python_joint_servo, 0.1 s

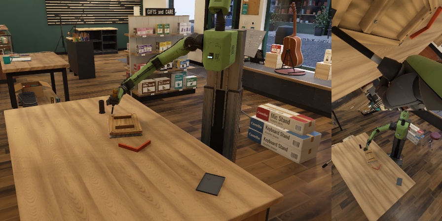R joints -17 60 76 13 -54, 499 -589 163, 82 -57 -1, 49 72 -49, 0, tips 35 65 102, 20 39 66, 6 38 66, -10 36 59. Torso joints 744. Base. Camera 1853 636 750, -82 -46 -34, -50 87 1
arm.servo_j([-0.291, 1.041, 1.325, 0.222, -0.942])
arm.gripper.move(0.000)
arm.move_thumb(0.035, 0.065, 0.102)
arm.move_index(0.020, 0.039, 0.066)
arm.move_middle(0.006, 0.038, 0.066)
arm.move_ring(-0.010, 0.036, 0.059)
torso.move(0.744)
base.move(0.000, 0.000, 0.000)

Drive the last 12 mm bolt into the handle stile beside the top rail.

arm.servo_j([-0.384, 1.143, 1.408, 0.196, -0.829])
arm.move_index(0.021, 0.047, 0.057)
arm.move_middle(0.006, 0.046, 0.061)
arm.move_ring(-0.011, 0.044, 0.054)
base.move(0.000, 0.000, -0.001)
